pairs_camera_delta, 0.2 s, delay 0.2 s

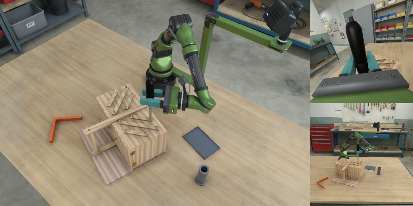R -37 -22 912, -99 -11 11, 15 -75 65, 34. Camera 1745, 0 -65 -76

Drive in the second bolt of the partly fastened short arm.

position x=+0 y=+2 z=+3 rotation rx=+0.1 ry=+0.0 rz=+0.2 grip=-34
